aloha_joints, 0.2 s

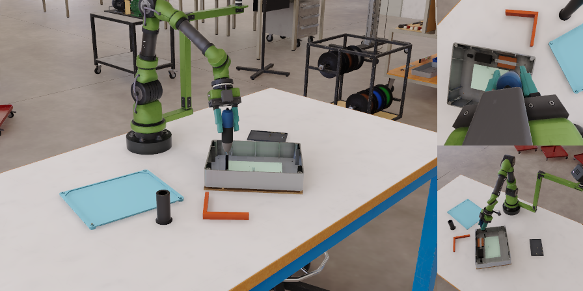R joints -3 4 6 119 -40 44 47, 413 -3 186, 41 -23 -88, -50 -87 0, 42. Camera 1523 -1155 803, -65 65 -39, 71 71 0
[-0.046, 0.075, 0.102, 2.070, -0.701, 0.767, 0.818, 0.44]

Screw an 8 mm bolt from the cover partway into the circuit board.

[-0.045, 0.078, 0.102, 2.066, -0.696, 0.765, 0.816, 0.34]
